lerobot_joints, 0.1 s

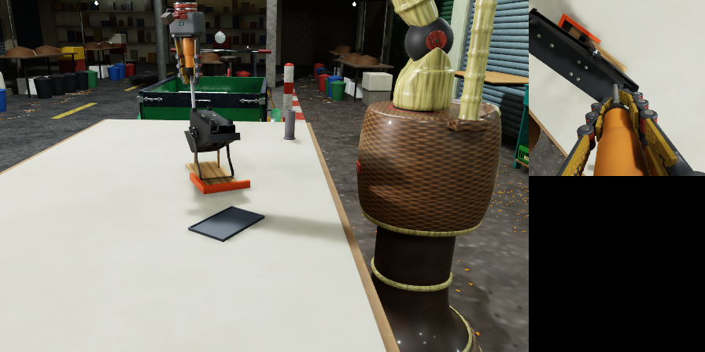R joints -1 29 17 72 -1 64 117, 708 10 271, -5 -2 -100, 91 -42 -3, 25. Torso joints 215. Base. Camera 454 1289 400, 3 -95 -31, -100 -3 1
{"j1.pos": -1.2, "j2.pos": 28.6, "j3.pos": 16.9, "j4.pos": 72.2, "j5.pos": -1.0, "j6.pos": 64.3, "j7.pos": 116.8, "grip.pos": 19, "t1.pos": 214.6, "forward.pos": 0.0, "left.pos": 0.0, "turn_left.pos": 0.0}

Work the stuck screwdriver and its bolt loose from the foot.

{"j1.pos": -0.4, "j2.pos": 29.7, "j3.pos": 16.2, "j4.pos": 71.0, "j5.pos": 1.4, "j6.pos": 66.8, "j7.pos": 115.0, "grip.pos": 5, "t1.pos": 214.8, "forward.pos": -0.1, "left.pos": 0.0, "turn_left.pos": 0.0}
